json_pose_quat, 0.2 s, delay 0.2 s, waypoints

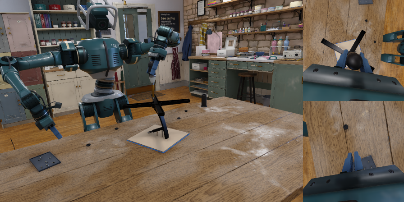R 405 -369 105, -1 40 -92, 100 4 0, 7. L 517 98 366, -5 -43 -90, -100 10 1, 34. Base. Camera 1445 -425 515, -84 47 -27, 50 86 -6
{"right": {"position": [0.405, -0.369, 0.105], "rotation": [0.146, -0.678, -0.707, -0.143], "gripper": 0.007}, "left": {"position": [0.517, 0.098, 0.366], "rotation": [0.167, 0.655, -0.722, 0.146], "gripper": 0.034}, "base": [0.000, 0.000, 0.000]}

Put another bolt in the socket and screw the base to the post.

{"right": {"position": [0.406, -0.429, 0.054], "rotation": [0.025, -0.695, -0.719, -0.026], "gripper": 0.009}, "left": {"position": [0.529, 0.123, 0.343], "rotation": [0.165, 0.654, -0.725, 0.142], "gripper": 0.000}, "base": [0.000, -0.001, 0.000]}
